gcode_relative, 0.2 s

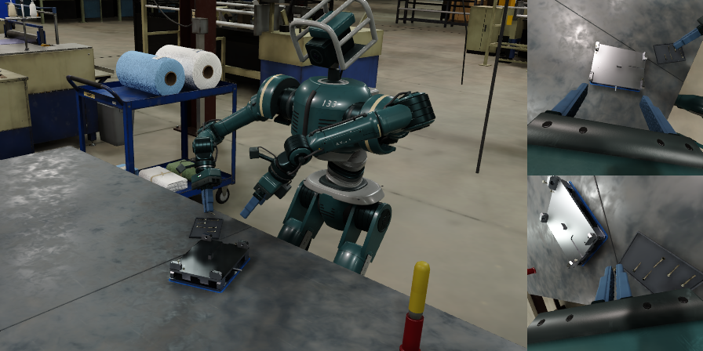R 413 -171 92, 30 47 -83, -3 -87 -50, 6. L 523 139 231, 19 -52 -83, -94 -35 0, 90. Base. Camera 1497 1092 816, -68 -65 -34, -70 72 3

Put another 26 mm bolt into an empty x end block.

T1 G91 G1 X15.1 Y14.6 Z10.6 A-0.2 B-11.2 C6.7 S0.0
